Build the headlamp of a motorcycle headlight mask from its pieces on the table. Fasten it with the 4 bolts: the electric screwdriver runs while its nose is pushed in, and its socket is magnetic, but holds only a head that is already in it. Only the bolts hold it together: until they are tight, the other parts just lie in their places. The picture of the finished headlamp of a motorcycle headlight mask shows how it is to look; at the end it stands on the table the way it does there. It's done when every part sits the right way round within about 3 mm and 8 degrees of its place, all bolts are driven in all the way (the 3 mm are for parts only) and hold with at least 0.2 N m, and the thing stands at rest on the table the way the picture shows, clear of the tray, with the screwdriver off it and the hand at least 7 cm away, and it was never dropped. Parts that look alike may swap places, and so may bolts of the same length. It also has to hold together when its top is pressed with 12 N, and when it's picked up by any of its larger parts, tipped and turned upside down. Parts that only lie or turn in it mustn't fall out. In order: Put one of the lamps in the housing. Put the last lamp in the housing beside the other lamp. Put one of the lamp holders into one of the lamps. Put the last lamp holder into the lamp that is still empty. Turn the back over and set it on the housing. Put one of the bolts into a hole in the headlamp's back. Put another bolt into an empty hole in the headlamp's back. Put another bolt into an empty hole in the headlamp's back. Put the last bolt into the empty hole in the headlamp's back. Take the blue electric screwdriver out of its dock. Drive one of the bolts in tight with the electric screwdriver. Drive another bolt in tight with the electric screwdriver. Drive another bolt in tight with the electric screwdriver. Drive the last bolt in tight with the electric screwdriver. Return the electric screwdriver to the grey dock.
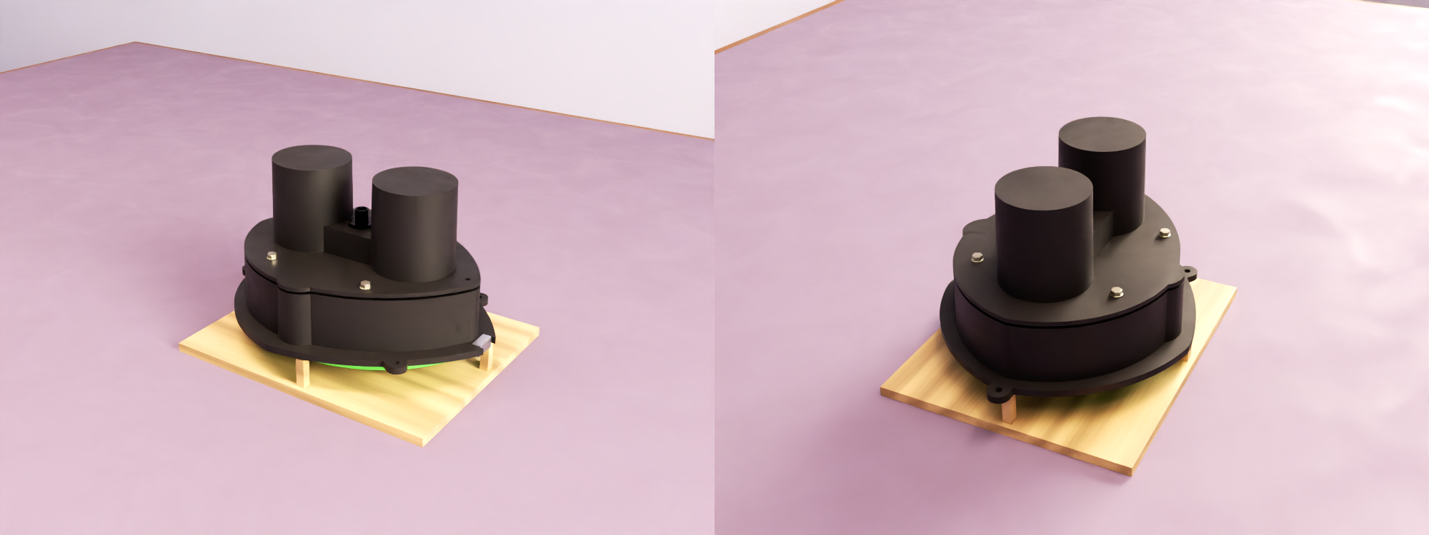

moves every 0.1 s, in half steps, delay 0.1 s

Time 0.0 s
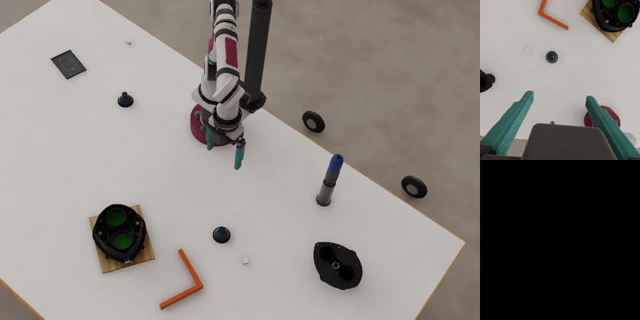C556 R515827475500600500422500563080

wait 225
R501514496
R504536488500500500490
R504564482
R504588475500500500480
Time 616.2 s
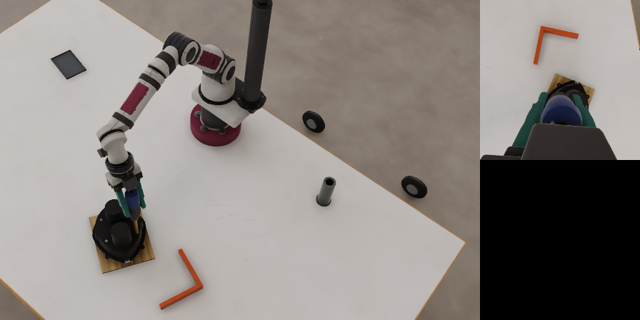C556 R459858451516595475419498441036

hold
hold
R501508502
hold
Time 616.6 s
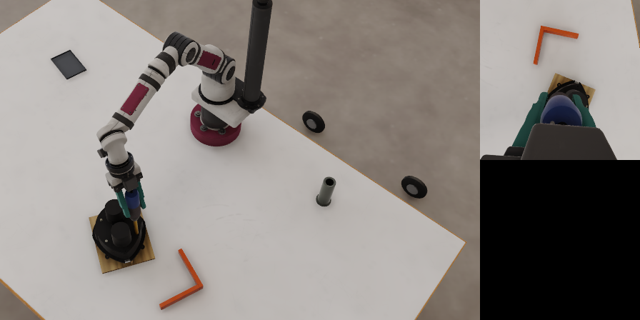C556 R459858451516595475420498441036

hold
R502508499
hold
hold
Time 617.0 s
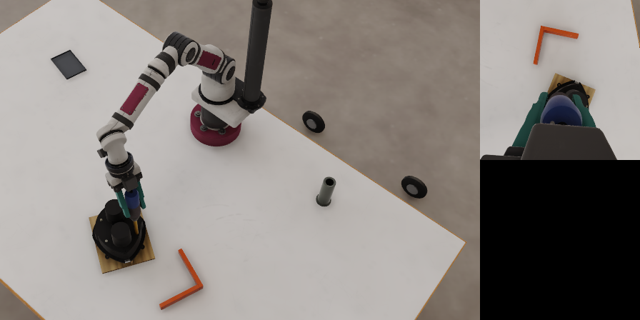C556 R459858451516595475419498441036

hold
R503508501
hold
hold
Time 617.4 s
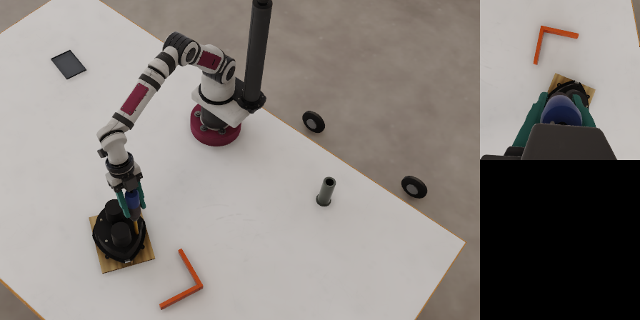C556 R459859451516595475420498441036

R500508500
hold
hold
R503510501
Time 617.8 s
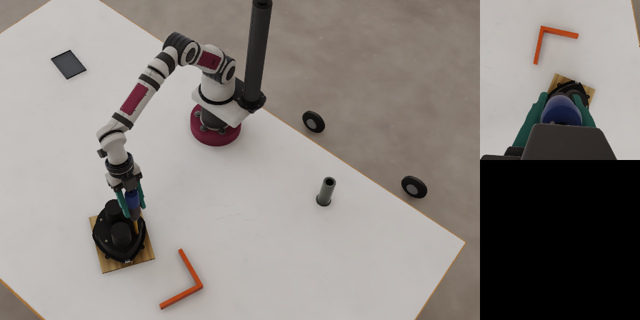C556 R459859451517595475420498441036

hold
hold
hold
hold
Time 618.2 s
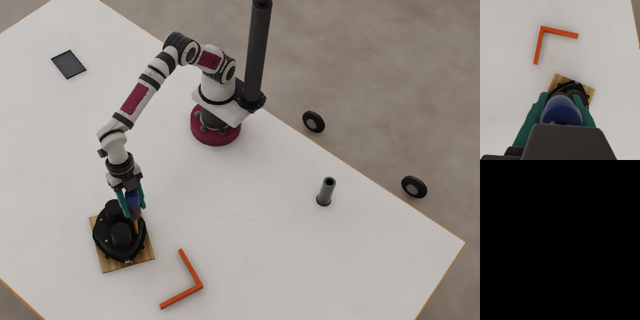C556 R459859451516595475419498441036

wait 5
R502506499501496497500
R503502501501492497500
R503498501501492497500
R501496502
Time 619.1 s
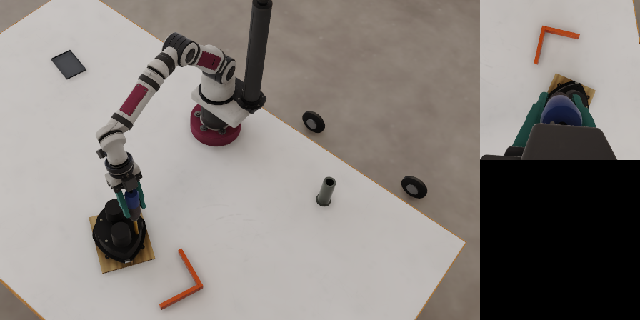C556 R459858451517595475421498439036

R501494502
R503490501500498500500
R502490499
hold
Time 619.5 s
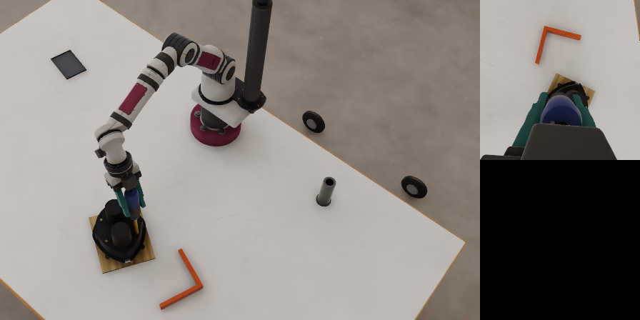C556 R459857451518595476422499437036

hold
hold
hold
hold
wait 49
